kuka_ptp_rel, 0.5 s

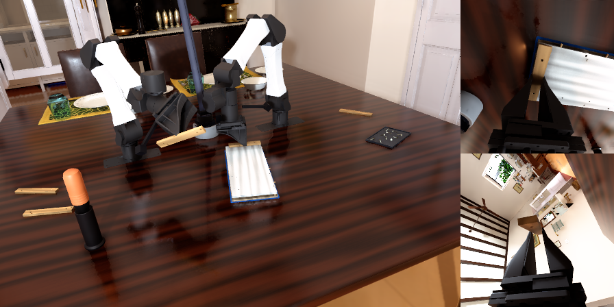R joints 26 -21 150 -39 100 -56, 439 -191 214, 96 27 -1, -16 53 -83, 18. L joints 63 9 115 56 90 -44, 208 77 35, 0 0 -100, 95 -30 0, 18. Camera 1188 -324 542, -84 29 -46, 36 93 -7

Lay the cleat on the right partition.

R: GRIP(7.7)
L: PTP_REL {A1 -0.01, A2 0.44, A3 0.31, A4 -0.57, A5 0.07, A6 -0.01}
L: GRIP(7.6)
